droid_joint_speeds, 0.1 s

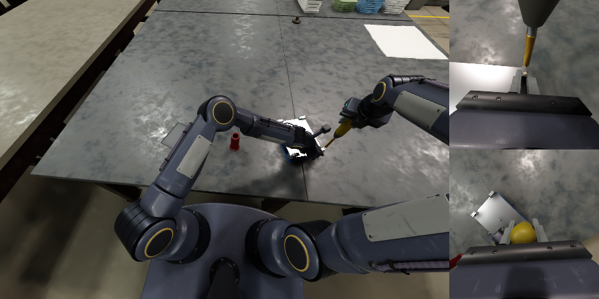R joints -15 7 -31 103 -27 42 21, 470 -393 232, 38 -18 -91, -42 -91 0, 34. L joints -29 83 33 68 -78 14 24, 459 -373 55, 23 -73 -65, -96 -29 -1, 10. Torso joints 454. Base. Camera 40 5 691, 51 6 -86, 11 -99 0

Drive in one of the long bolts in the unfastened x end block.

[0.01, 0.01, 0.00, 0.01, 0.01, -0.02, -0.02, 1.00, 0.00, 0.00, 0.00, 0.00, 0.00, 0.00, 0.00, 1.00, 0.000, 0.000, 0.000, 0.00]
